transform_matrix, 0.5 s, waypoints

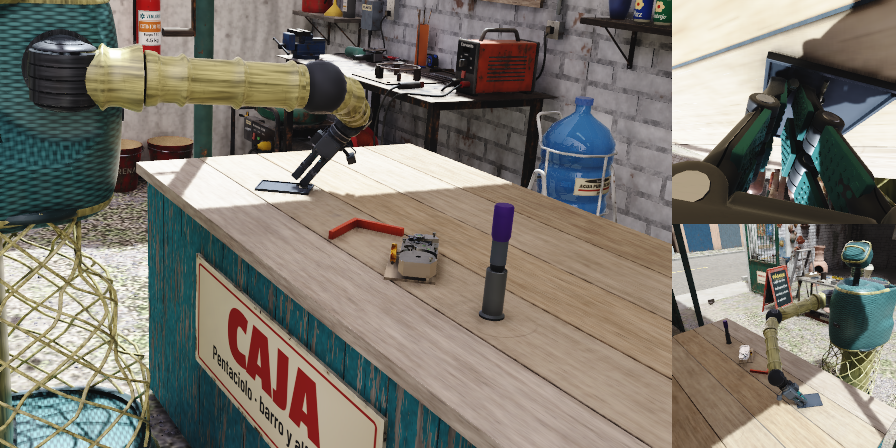R 713 245 33, -52 31 -80, -52 -85 0, 8. Base. Camera -15 -1999 643, 33 89 -30, 94 -33 6
matrix: 0.682 -0.519 -0.516 0.713 -0.414 -0.855 0.313 0.245 -0.603 0.000 -0.798 0.033; gripper: 0.008
base: 0.000 0.000 0.000

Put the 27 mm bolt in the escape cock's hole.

matrix: 0.665 -0.586 -0.463 0.717 -0.483 -0.810 0.332 0.229 -0.570 0.003 -0.822 0.087; gripper: 0.000
